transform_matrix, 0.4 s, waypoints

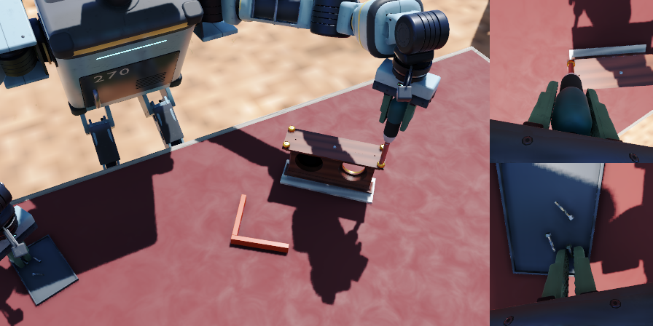R 441 -381 775, 0 0 -100, 51 -86 0, 9. L 633 415 1028, 2 -1 -100, -86 -51 -1, 34. Base. Camera 1166 -195 1727, -60 30 -74, 44 90 0
right matrix: 0.860 0.511 -0.003 0.441 0.511 -0.860 0.002 -0.381 -0.002 -0.004 -1.000 0.775; gripper: 0.009
left matrix: 0.505 -0.863 0.018 0.633 -0.863 -0.505 -0.013 0.415 0.020 -0.009 -1.000 1.028; gripper: 0.034
base: 0.000 0.000 0.000

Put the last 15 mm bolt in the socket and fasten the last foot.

right matrix: 0.864 0.503 -0.003 0.442 0.503 -0.864 0.002 -0.381 -0.002 -0.004 -1.000 0.775; gripper: 0.000
left matrix: 0.504 -0.863 0.014 0.634 -0.863 -0.505 -0.017 0.415 0.021 -0.003 -1.000 1.023; gripper: 0.000
